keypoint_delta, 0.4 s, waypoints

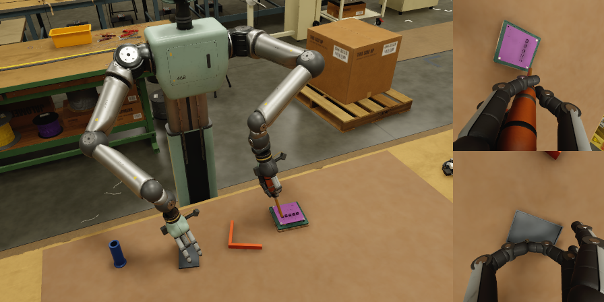R -213 1133 959, 19 98 2, 50 -8 -86, 0, tips 0 -9 129, 23 78 145, 0 5 131, -23 78 145. L 135 1004 1094, 24 96 -17, 46 -26 -85, 22, tips 0 18 145, 23 8 141, 0 -22 147, -23 7 142. Base. Camera 1190, -3 59 81, 100 5 0

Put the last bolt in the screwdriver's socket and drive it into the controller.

R488481546581473481571467477t500507495i500500500m500489494r500500500 L471434496459514520484500500t500480491i500499500m500530487r500501499 B500500500
